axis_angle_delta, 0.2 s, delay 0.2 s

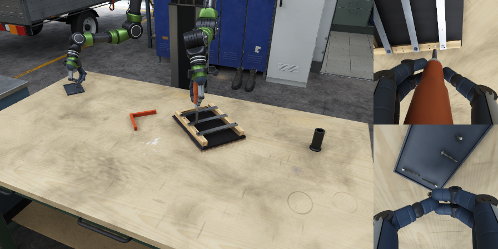R 538 -405 52, 4 14 -99, -100 4 -3, 0, tips 0 -4 128, 12 3 130, -12 4 130. L 738 387 195, 2 -3 -100, 79 61 0, 19, tips 0 16 144, 12 -21 146, -12 -19 146. Base. Camera 1759 776 764, -78 -33 -53, -39 92 0

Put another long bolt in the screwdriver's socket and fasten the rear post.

right position: 0.0 0.8 0.2; rotation: -0.10 -0.23 0.97 3.7; thumb: 0.0 0.0 -0.1; index: 0.0 0.0 -0.1; middle: 0.0 -0.2 -0.1
left position: -0.4 -1.9 0.1; rotation: -0.64 0.74 0.22 2.3; gripper: 0.4; thumb: 0.0 -2.1 -0.9; index: 0.0 1.8 -0.6; middle: 0.0 1.8 -0.7
base: 0.0 0.0 0.0
